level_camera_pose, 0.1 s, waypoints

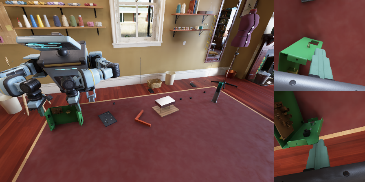R -610 534 609, -7 100 -1, 21 0 -98, 0. L -394 537 659, 7 100 2, 24 1 -97, 0. Base. Camera 688, 0 51 86, 100 0 0
R347634402493600499521500402000 L402634415507600502524501403000 B500500500

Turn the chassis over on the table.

R350635399495600499521500402000 L400635411505600501523500403000
